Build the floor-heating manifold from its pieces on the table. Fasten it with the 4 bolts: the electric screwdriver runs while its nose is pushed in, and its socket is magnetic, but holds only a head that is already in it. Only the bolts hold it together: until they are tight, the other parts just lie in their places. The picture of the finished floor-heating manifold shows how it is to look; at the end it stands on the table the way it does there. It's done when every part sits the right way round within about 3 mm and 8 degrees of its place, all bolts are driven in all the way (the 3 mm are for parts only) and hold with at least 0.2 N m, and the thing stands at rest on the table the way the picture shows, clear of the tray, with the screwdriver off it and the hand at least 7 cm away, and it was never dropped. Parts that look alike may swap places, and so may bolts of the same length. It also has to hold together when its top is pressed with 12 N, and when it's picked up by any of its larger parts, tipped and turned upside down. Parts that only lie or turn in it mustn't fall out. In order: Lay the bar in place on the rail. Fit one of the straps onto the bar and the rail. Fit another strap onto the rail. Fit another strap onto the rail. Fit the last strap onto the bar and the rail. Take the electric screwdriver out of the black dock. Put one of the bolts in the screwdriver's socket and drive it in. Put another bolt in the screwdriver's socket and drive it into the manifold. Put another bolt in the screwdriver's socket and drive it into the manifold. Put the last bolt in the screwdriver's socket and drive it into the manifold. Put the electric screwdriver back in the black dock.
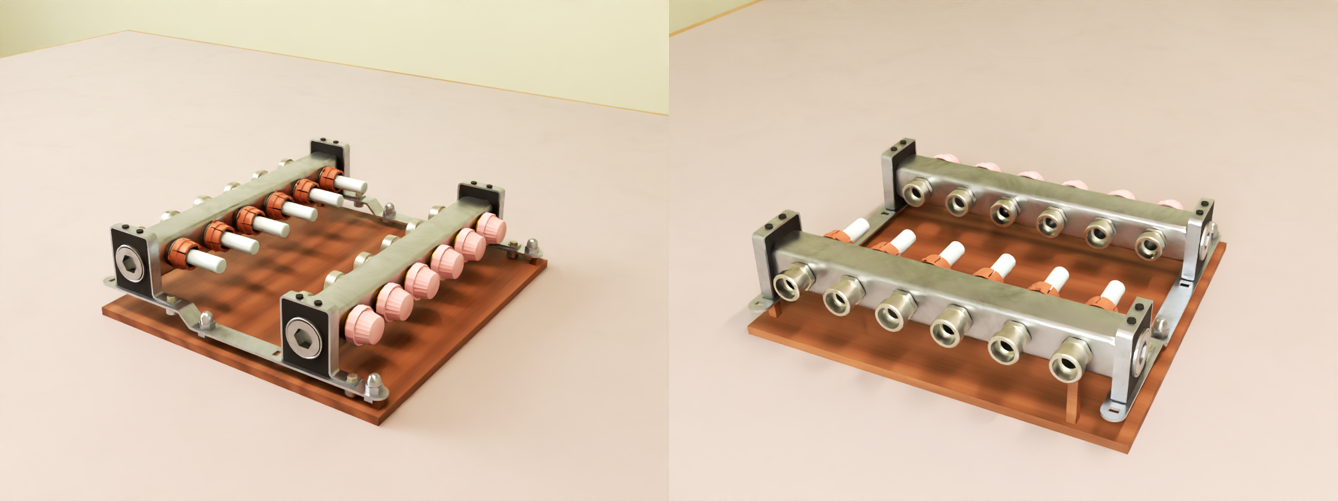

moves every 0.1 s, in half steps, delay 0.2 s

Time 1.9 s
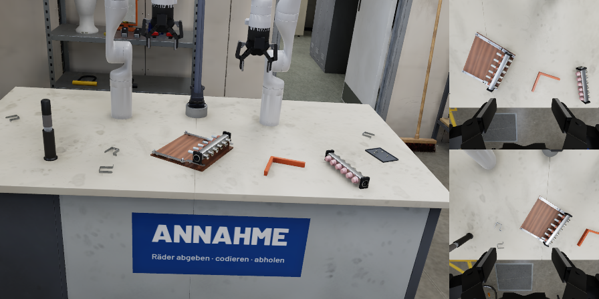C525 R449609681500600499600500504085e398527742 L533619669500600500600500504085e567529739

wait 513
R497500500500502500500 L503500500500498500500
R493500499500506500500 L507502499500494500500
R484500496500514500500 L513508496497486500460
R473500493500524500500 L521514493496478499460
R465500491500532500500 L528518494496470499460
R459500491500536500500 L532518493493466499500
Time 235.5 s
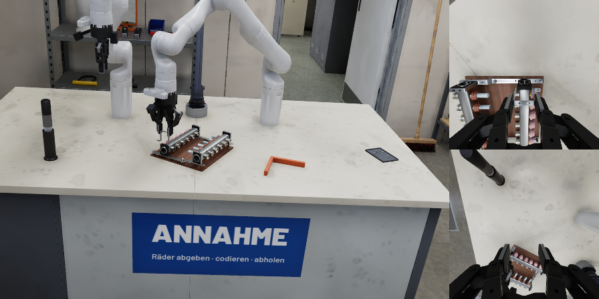C525 R398627670501600500497500600048e398527746 L456676652500600500412500547034e501564707

L500508503
L499508501
L500510500
L500510500
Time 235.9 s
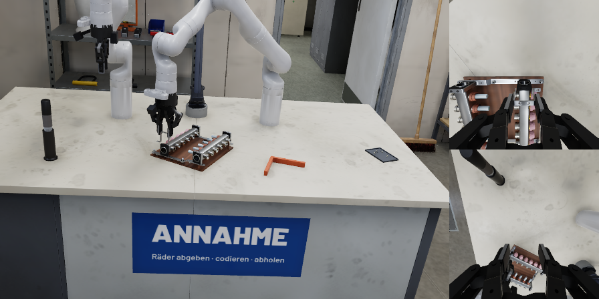C525 R398627670501600500497500600048e398527746 L456677652499600499412499547034e501564708

L500506500
hold
L500502500
hold
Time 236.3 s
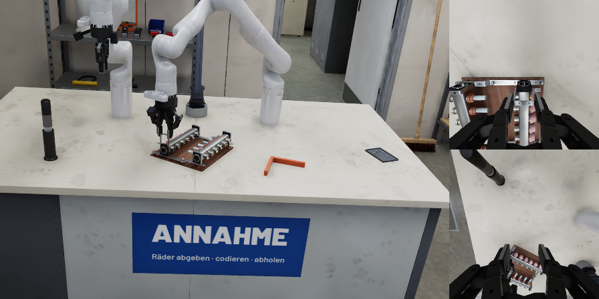C525 R398627670501600500497500600048e398527746 L456678652499600499412499547034e501564707

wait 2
L500500500
L500506500
L500514500
L499526501
L499532501
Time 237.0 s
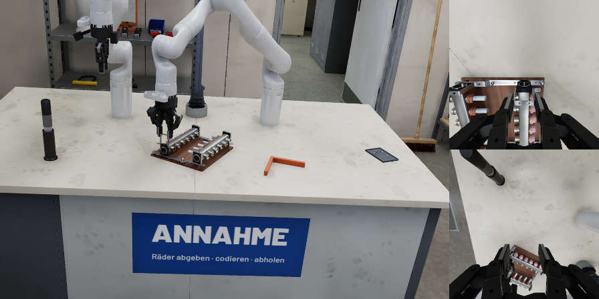C525 R398627670501600500497500600048e398527746 L456679652499600499412499547034e501565707

L497530500
L499526499
L500518500
L500512500
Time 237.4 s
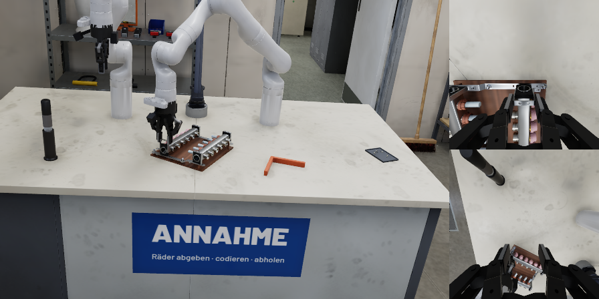C525 R398627670501600500497500600048e398527746 L456685652499600499412500547034e499567706

L499506499
L500506500
hold
L501502501
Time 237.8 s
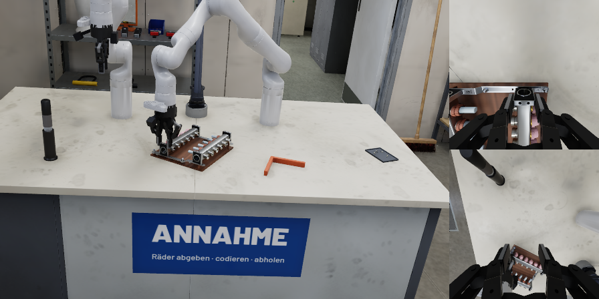C525 R398627670501600500497500600048e398527746 L455688652499600499412500547034e499569705

hold
hold
L501502504
hold
hold
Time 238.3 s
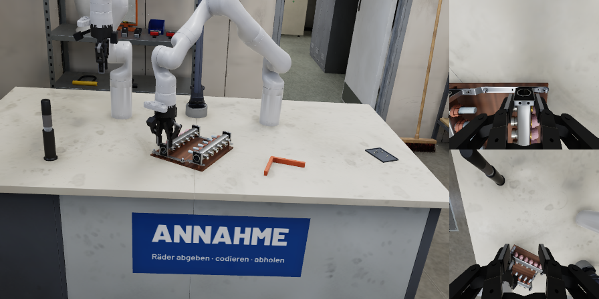C525 R398627670501600500497500600048e398527746 L455688652499600499412499547034e499568705

hold
L501502501
hold
L500502500
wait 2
L500504500
hold
L500506500
hold
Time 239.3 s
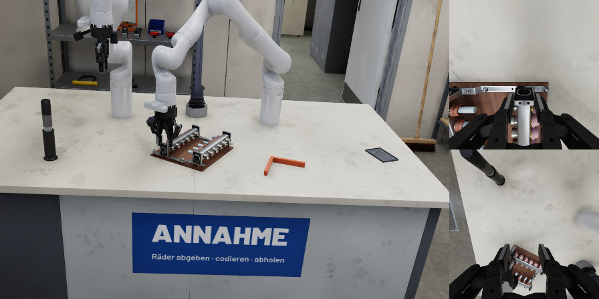C525 R398627670501600500497500600048e398527746 L456688652499600499412500547034e499568705

hold
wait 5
L500502500499500499514
L500502500499500499509
hold
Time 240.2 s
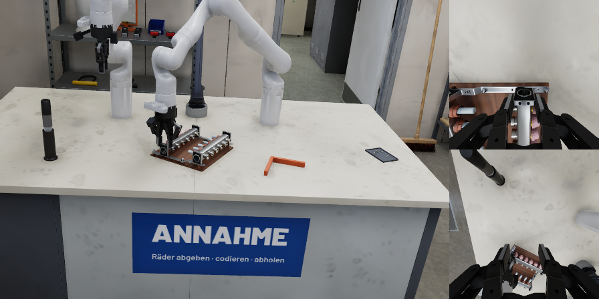C525 R398627670501600500497500600048e398527746 L456688652499600499412499547034e499569705

hold
L499496499
hold
L499496499
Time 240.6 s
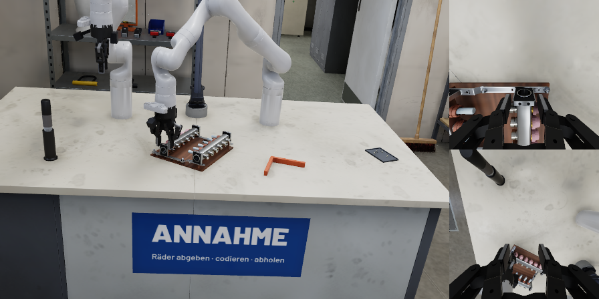C525 R398627670501600500497500600048e398527746 L456689653500600499412500547044e498569705

L501492499
L501482499
L501466499
L500456500
